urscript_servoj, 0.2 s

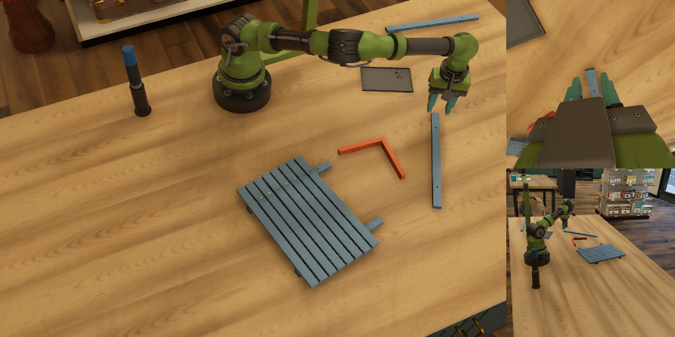R joints -28 67 61 66 -83 90 -90, 301 459 47, 0 0 -100, 54 84 1, 38. Camera 1026 -385 1171, -53 22 -82, 38 92 -1
servoj([-0.4921, 1.1659, 1.0660, 1.1491, -1.4472, 1.5734, -1.5734])
rq_move(153)

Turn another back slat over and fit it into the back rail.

servoj([-0.4923, 1.1766, 1.0613, 1.1533, -1.4484, 1.5579, -1.5636])
